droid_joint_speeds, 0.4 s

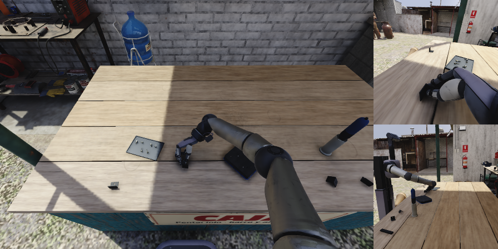R joints 70 20 85 53 -42 -79 -50, 445 15 19, -69 8 -72, 12 99 0, 0, tips 13 33 105, 21 46 106, 5 45 106, -9 34 55. Torso joints 732. Base. Head 0 50. Camera 128 -1 640, 64 0 -77, 0 -100 0

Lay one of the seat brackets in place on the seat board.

[0.01, 0.02, 0.00, 0.04, -0.01, 0.02, -0.01, 1.00, 0.005, 0.030, -0.014, -0.004, -0.011, -0.006, -0.002, -0.011, -0.007, 0.000, 0.000, -0.005, 0.000, 0.000, 0.000, 0.000, 0.00, 0.00]
